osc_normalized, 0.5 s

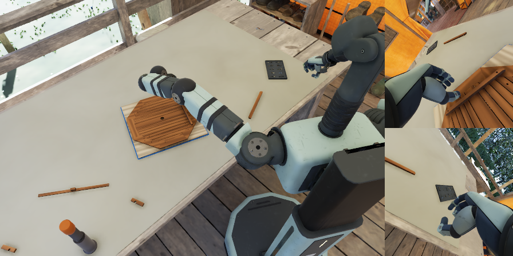R 497 -224 129, 0 0 -100, 95 32 0, 12, tips 14 22 90, 14 57 91, 6 36 62, -8 34 55. L 529 349 75, -6 -4 -100, -24 97 -3, 22, tips 12 -22 104, 18 -56 105, 4 -56 105, -11 -57 102. Base. Camera -352 469 994, 61 -10 -79, -20 -98 -4

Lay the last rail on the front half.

[-0.055, 0.598, -0.190, -0.001, -0.006, 0.355, 0.66, 0.000, 0.000, 0.000, 0.000, 0.000, 0.000, 0.000, 0.000, 0.000, 0.000, 0.000, 0.000, -0.053, -0.110, 0.153, 0.032, -0.015, 0.565, 0.44, 0.000, 0.000, 0.000, 0.000, 0.000, 0.000, 0.000, 0.000, 0.000, 0.000, 0.000, 0.000, 0.000, 0.000, 0.000]
